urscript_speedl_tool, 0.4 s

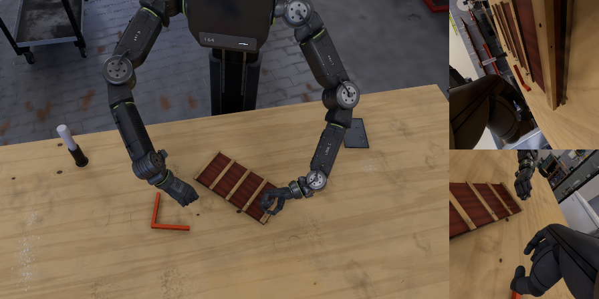R -121 1088 523, 0 100 0, 94 0 -33, 12, tips 14 22 90, 14 56 92, 5 36 62, -8 34 55, -18 33 50. L 145 1136 490, -49 42 -76, 82 -6 -56, 0, tips 15 -33 90, 16 -44 92, 6 -37 59, -8 -35 52, -18 -33 47. Base. Camera 1200, 1 84 55, 100 -1 0

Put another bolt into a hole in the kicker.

speedl(in_tool([-0.002, 0.001, 0.002, 0.01, -0.01, 0.00]), a=5) # right
rq_move(218) # right
set_thumb([0.000, 0.000, 0.000]) # right
set_index([0.000, 0.000, 0.000]) # right
set_middle([0.000, 0.000, 0.000]) # right
set_ring([0.000, 0.000, 0.000]) # right
set_little([0.000, 0.000, 0.000]) # right
speedl(in_tool([0.001, 0.001, 0.003, 0.00, 0.00, 0.00]), a=5) # left
rq_move(255) # left
set_thumb([0.000, 0.000, 0.000]) # left
set_index([0.000, 0.000, 0.000]) # left
set_middle([0.000, 0.000, 0.000]) # left
set_ring([0.000, 0.000, 0.000]) # left
set_little([0.000, 0.000, 0.000]) # left
set_base([-0.001, 0.001, 0.003])
